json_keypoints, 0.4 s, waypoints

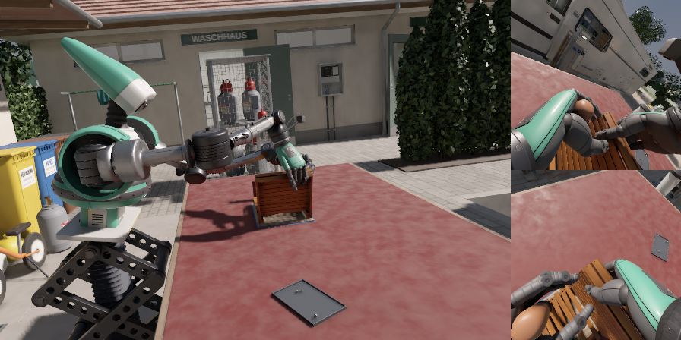R 633 0 164, 4 44 -89, 39 -83 -40, 0, tips 28 48 123, 19 72 123, 4 52 127, -12 52 119, -28 103 103. L 664 26 192, -12 -96 -24, -99 12 0, 42, tips 11 -5 124, 21 -62 126, 4 -63 125, -13 -63 121, -28 -65 109. Base. Camera 359 -1144 481, 12 97 -22, 99 -14 -9
{"right": {"points": [627.5, -53.0, 271.2, 629.1, 8.8, 167.8, 636.8, -7.9, 159.9], "thumb": [28.3, 48.5, 123.1], "index": [18.9, 72.1, 122.8], "middle": [4.0, 52.0, 126.8], "ring": [-12.2, 52.0, 119.2], "little": [-28.2, 102.5, 103.1]}, "left": {"points": [678.9, 141.9, 221.0, 633.6, 30.2, 192.2, 695.1, 22.5, 192.1], "thumb": [11.2, -5.5, 123.6], "index": [20.7, -62.5, 125.6], "middle": [3.9, -62.7, 125.1], "ring": [-12.8, -62.8, 121.4], "little": [-27.6, -64.7, 109.4]}, "base": [0.0, 0.0, 0.000]}

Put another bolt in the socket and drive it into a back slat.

{"right": {"points": [627.5, -41.7, 274.1, 627.7, 17.0, 169.0, 636.0, 0.4, 161.6], "thumb": [23.0, 88.0, 98.0], "index": [20.5, 55.5, 120.4], "middle": [5.3, 34.4, 117.5], "ring": [-12.1, 52.1, 119.4], "little": [-28.1, 103.0, 103.1]}, "left": {"points": [677.0, 127.9, 215.3, 637.5, 15.3, 188.7, 684.3, 8.8, 188.5], "thumb": [15.0, -32.0, 124.4], "index": [20.8, -62.3, 124.9], "ring": [-12.7, -63.3, 121.2], "little": [-27.7, -64.7, 109.3]}, "base": [0.0, 0.3, 0.000]}
